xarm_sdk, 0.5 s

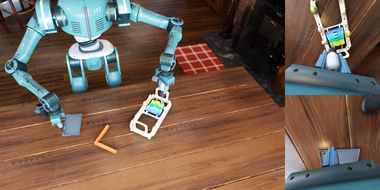R 469 -247 33, 0 0 -100, -100 0 0, 0. L 476 346 182, 0 0 -100, -95 -31 0, 34. Base. Camera 1309 -23 1074, -66 20 -72, 26 96 2
right.set_servo_cartesian([469.1, -246.5, 33.5, -179.9, -0.2, -90.1])
right.set_gripper_position(0)
left.set_servo_cartesian([475.7, 346.2, 182.4, 179.8, 0.1, -71.9])
left.set_gripper_position(265)
base.move(0.0, 0.0, 0.0)

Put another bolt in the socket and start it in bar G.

right.set_servo_cartesian([469.1, -246.7, 34.1, -179.8, -0.2, -90.1])
left.set_servo_cartesian([475.7, 345.8, 175.3, 179.8, 0.1, -71.8])
left.set_gripper_position(0)
base.move(-0.1, -0.2, 0.0)
